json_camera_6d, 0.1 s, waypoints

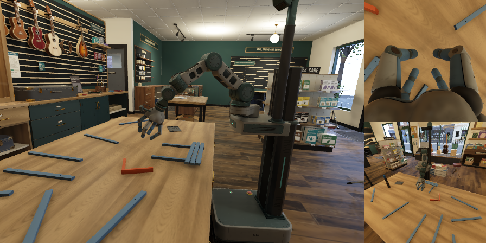R -203 68 1081, -48 84 26, 23 -16 96, 56, tips 0 -37 157, 38 0 158, 0 37 157, -38 0 157. Base. Camera 398, 4 -98 -21
{"arm": {"position": [-0.203, 0.068, 1.081], "rotation": [-0.845, -0.523, 0.113, 0.228, -0.161, 0.960], "gripper": 0.056, "thumb": [0.000, -0.037, 0.157], "index": [0.038, 0.000, 0.158], "middle": [0.000, 0.037, 0.157], "ring": [-0.038, 0.000, 0.157]}, "base": [0.000, 0.000, 0.000]}

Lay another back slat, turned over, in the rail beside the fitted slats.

{"arm": {"position": [-0.289, 0.060, 1.118], "rotation": [-0.637, -0.683, 0.357, 0.436, 0.062, 0.898], "gripper": 0.056, "thumb": [0.000, -0.037, 0.158], "index": [0.038, 0.000, 0.158], "middle": [0.000, 0.038, 0.158], "ring": [-0.038, 0.000, 0.157]}, "base": [0.000, 0.000, 0.000]}
